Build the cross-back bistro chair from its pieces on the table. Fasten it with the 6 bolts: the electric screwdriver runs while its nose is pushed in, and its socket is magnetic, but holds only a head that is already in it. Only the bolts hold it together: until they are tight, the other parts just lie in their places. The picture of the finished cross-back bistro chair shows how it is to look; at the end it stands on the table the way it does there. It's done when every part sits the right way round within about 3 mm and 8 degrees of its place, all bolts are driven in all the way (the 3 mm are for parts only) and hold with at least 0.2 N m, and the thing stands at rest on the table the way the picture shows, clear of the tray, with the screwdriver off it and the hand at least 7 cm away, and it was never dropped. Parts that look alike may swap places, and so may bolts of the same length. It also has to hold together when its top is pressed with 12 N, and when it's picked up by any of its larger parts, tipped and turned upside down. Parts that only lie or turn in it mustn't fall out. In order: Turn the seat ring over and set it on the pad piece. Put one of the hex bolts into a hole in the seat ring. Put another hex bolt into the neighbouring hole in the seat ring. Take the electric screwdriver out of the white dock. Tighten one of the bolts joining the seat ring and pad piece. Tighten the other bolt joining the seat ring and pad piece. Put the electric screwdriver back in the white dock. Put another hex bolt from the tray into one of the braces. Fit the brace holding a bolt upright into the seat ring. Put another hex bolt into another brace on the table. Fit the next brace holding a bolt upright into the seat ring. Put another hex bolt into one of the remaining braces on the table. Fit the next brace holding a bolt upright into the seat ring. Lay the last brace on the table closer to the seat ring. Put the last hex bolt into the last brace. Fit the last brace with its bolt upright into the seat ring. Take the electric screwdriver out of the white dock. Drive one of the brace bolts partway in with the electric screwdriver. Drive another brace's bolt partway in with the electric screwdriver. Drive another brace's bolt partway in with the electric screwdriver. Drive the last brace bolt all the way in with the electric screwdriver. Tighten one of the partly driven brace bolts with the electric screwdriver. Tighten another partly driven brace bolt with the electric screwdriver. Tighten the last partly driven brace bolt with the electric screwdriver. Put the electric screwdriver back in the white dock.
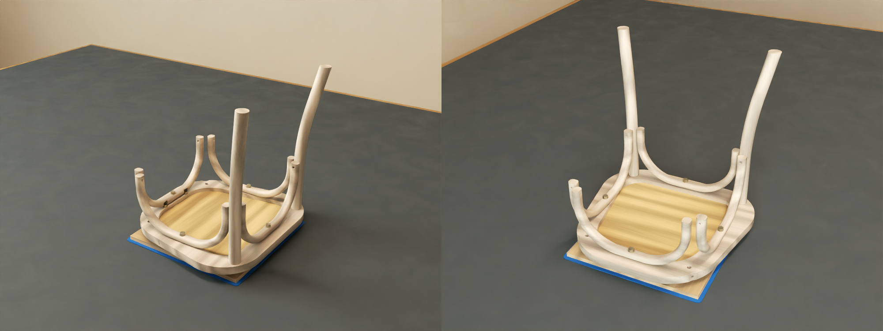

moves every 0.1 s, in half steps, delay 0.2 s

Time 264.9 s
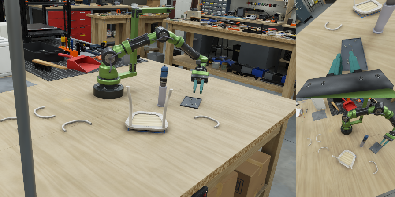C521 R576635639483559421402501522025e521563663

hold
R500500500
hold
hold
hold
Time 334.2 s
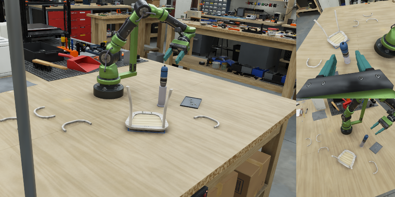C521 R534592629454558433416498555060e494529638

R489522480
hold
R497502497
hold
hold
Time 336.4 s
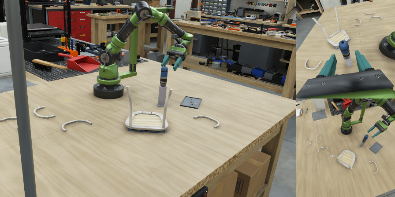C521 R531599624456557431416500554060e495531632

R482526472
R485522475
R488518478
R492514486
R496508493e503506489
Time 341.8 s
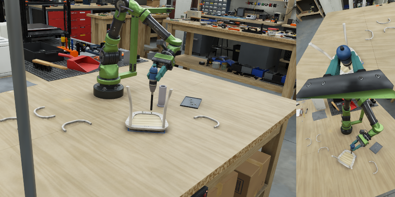C521 R510598570456557431416500554035e472523623

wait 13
R500496500
R499492498
R499492498
R500498500
R500500500499500502500
hold
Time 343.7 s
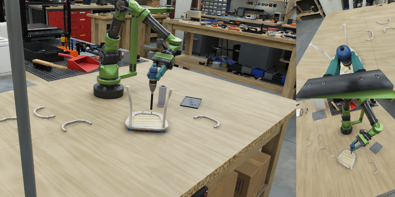C521 R510597570456557431416500554035e471523624

R500500500
hold
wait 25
R501500504
R502504508
R503506510
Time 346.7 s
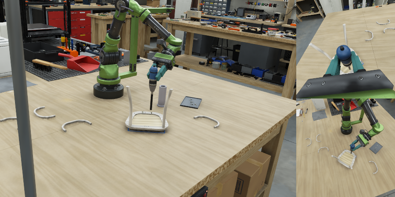C521 R510598570455557431416500554035e472523623

R503506510
R502506508
R502506508
R502504506
R501502502
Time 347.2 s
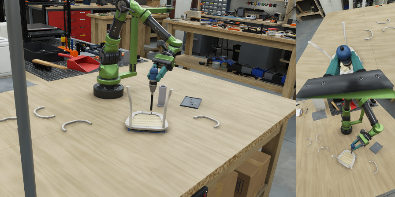C521 R511599572455557431416500554035e473523623

hold
R500500500
hold
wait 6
R501498498
hold
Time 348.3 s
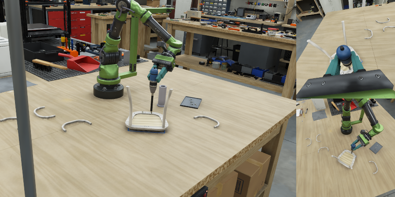C521 R511600573455557431416500554035e473524623

R501498498
hold
hold
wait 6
R500502500
R500506500
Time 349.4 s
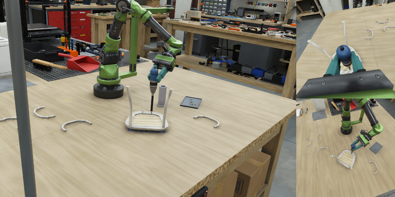C521 R511600572455557431416500554035e474524622

R500508500
hold
R500502500
hold
hold
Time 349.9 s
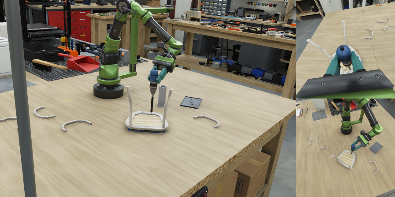C521 R511601572455556431416500554035e474524622

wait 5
R500498500
R500494500
R500488500
R500486500
R500486500
R500488500
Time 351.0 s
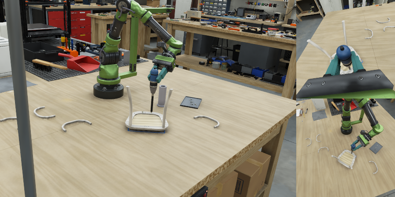C521 R511600572455557431416500554035e474524623

R500490500499504498500
R499492498499508498500
R498494499500516500500
R496496499500524500500
R496496499500532500500
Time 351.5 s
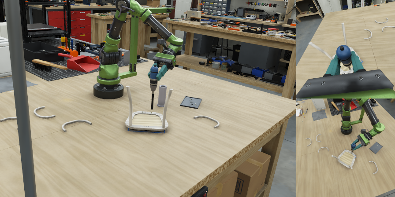C521 R511598572454557432418500557035e473523623

R493498498500540500500
R494498500500538500500
R494498500498532501500
R494500500499526502500
R496502499501518502500
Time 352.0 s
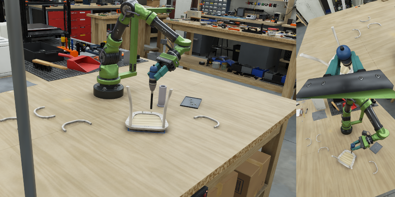C521 R510597572437558448436500577035e480528618

R498504501500510500500
R500502500
hold
hold
R500498500
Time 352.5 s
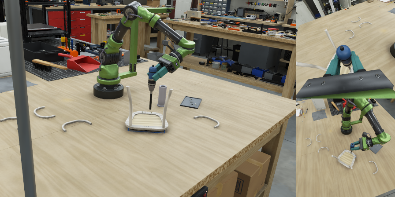C521 R509598572428557460451500587035e483530616

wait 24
R502496499500492500500
R504494499500484500500e486492504
R503494497500474500500
R501494498500468500500
R502498499501472502500
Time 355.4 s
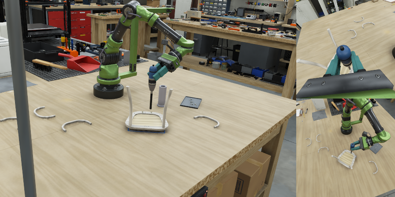C521 R509597571432557454444500583035e482529616

R504504499501482502500
R502502499498492501500
hold
hold
hold
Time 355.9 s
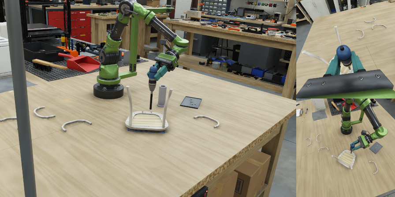C521 R509597571441556442430500571035e477526619

R500500500
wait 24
R502502501
R503506503
R503508505
R502508506
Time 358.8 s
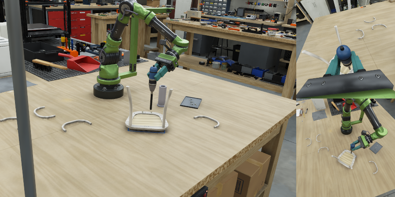C521 R510598571441557442430500571035e478526619

R503508505
R503506505
R503504503
R501504502
hold
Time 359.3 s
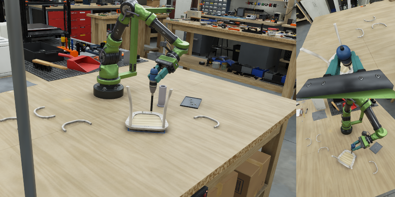C521 R510600572441556442430500571035e479527618

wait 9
R502498499
hold
hold
hold
hold
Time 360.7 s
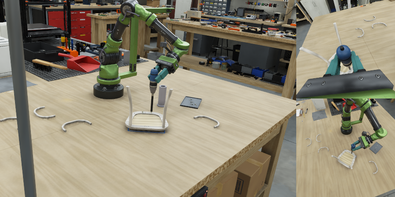C521 R511601573441556442430500571035e479527618

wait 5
R500502500
R500506500
R500506500
hold
hold
hold
hold
